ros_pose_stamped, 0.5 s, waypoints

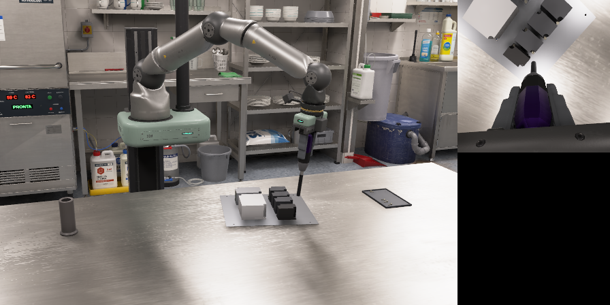R 600 352 207, -8 -5 -100, -53 85 0, 31. Base. Camera 1755 -285 595, -90 31 -29, 32 95 2
pose: {position: {x: 0.5996, y: 0.3517, z: 0.2068}, orientation: {x: 0.274, y: -0.961, z: 0.012, w: 0.047}}
gripper: {position: 0.0307}
base: {forward: 0.0000, left: 0.0000, turn_left: 0.000}

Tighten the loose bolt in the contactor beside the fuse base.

pose: {position: {x: 0.5849, y: 0.3414, z: 0.1678}, orientation: {x: 0.274, y: -0.961, z: 0.011, w: 0.046}}
gripper: {position: 0.0207}
